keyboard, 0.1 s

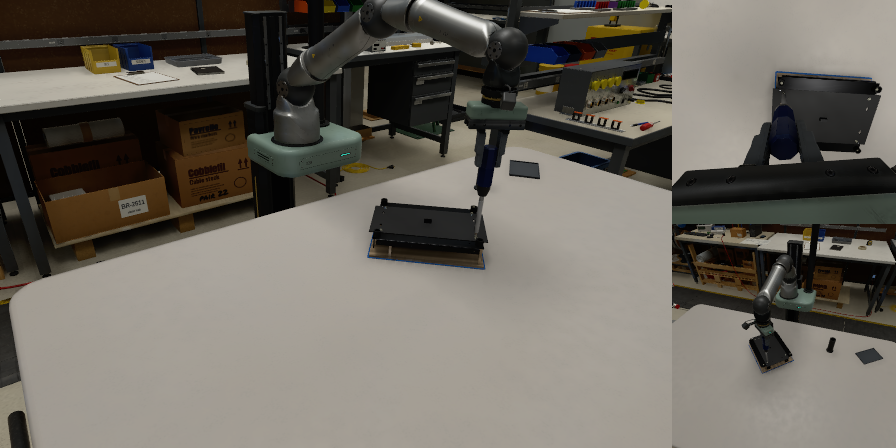R 324 338 955, -1 100 0, -100 -1 3, 29. Base. Camera 576, 0 46 89, 100 -1 0

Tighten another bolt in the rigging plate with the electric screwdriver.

> f1 s1 x28
